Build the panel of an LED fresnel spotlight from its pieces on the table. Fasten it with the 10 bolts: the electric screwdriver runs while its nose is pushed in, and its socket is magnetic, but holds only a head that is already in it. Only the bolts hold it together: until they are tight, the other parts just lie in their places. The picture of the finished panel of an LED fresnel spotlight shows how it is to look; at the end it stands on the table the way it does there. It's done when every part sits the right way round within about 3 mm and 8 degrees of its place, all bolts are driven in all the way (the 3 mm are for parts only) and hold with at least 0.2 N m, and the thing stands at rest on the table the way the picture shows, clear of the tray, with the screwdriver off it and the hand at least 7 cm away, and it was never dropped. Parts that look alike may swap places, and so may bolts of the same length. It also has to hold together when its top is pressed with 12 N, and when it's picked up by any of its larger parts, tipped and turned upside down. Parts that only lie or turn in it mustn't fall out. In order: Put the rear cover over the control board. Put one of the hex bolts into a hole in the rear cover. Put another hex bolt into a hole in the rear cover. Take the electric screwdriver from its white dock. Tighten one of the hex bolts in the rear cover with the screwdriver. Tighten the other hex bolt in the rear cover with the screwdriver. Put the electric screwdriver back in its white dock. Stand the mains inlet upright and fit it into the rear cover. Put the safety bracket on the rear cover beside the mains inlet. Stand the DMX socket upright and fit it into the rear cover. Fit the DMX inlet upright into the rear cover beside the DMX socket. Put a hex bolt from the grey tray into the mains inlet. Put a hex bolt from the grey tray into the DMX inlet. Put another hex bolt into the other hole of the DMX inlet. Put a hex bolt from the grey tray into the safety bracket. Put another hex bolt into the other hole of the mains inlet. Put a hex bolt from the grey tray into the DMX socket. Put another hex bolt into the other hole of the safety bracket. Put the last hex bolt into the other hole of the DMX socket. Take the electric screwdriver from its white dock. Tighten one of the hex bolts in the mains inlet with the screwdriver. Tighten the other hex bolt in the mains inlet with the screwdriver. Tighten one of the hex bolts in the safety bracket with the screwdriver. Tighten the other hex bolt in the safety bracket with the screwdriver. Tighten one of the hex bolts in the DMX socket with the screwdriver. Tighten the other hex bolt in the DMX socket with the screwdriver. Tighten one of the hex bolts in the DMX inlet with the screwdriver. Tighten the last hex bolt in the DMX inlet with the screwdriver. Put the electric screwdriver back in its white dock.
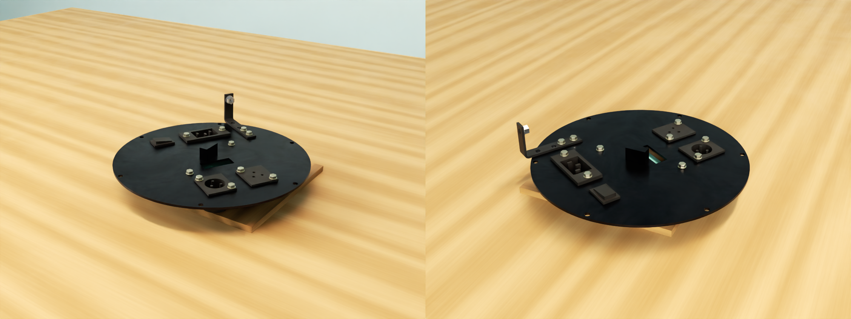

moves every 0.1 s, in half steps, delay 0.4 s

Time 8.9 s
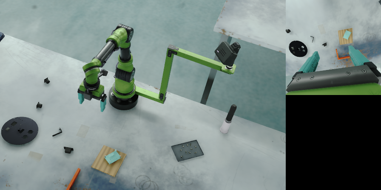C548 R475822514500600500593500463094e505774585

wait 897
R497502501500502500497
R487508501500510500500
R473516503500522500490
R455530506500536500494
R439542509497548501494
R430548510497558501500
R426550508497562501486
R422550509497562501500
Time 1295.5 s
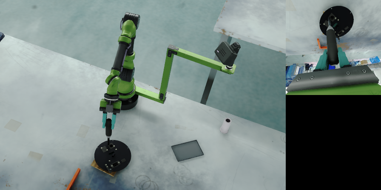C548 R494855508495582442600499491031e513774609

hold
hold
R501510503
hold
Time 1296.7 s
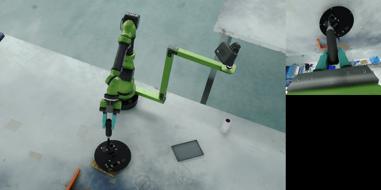C548 R494855508495581442600499491031e513774609

R501512503
hold
hold
hold
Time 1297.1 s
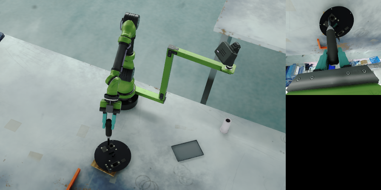C548 R494856508495581442600499491031e513773609

R501512503
hold
hold
hold
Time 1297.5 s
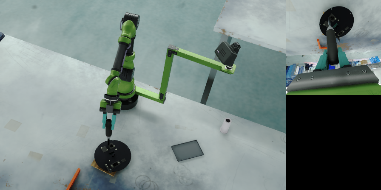C548 R494856508495581442600499491031e513773608

hold
R501512503
hold
hold
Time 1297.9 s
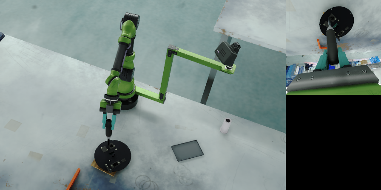C548 R494856508495581442600499491031e513773608

hold
hold
hold
hold
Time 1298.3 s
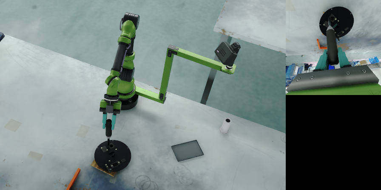C548 R494856508496581442600500492031e513773608

hold
hold
hold
hold
hold
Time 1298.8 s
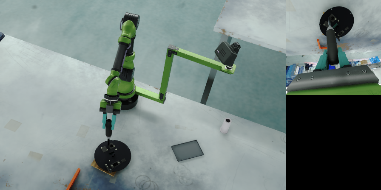C548 R494856508495581442600499491031e513773608

hold
hold
hold
hold
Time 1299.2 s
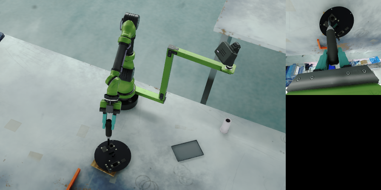C548 R494856508495581442600499491031e513773608

hold
hold
hold
hold
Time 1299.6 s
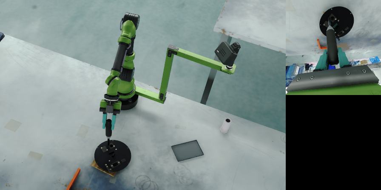C548 R494856508495581442600499491031e513773608

R502510501
R501506498
R499502497
R500498500
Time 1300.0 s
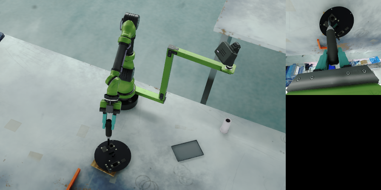C548 R494856508495581442600499491031e513773608

R504498501501500503500
R511498500500500506500
R520498499501500513500
R529500496501500520500
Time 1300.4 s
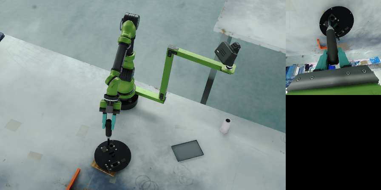C548 R494856508496582443600499491031e513773608

R537502497503500525500
R545504496504500529500
R546508496504500529500
R546510496504498529500e523500479
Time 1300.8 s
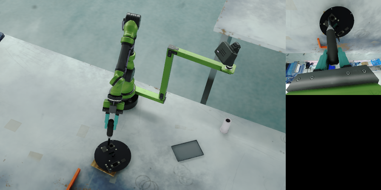C548 R497855507489582443599507491031e515774609

R543512495503498527500
R538510495502498522500
R527504497501498515500
R516496498499498508500
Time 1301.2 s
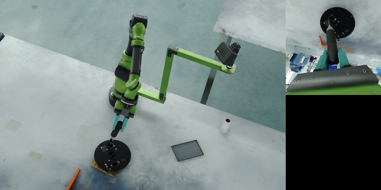C548 R504856507473579445596526491031e522774607

R500486500500500500500
R487480501501500492500
R475476503499500480500
R466472504497500473500
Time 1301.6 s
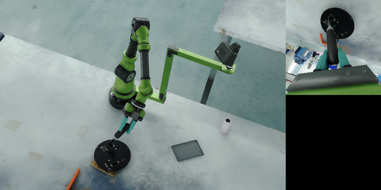C548 R512858506460574446590543492031e524774602

R464474503496500471500
R464480503495500468500
R466486504496500471500
R469492503497500473500
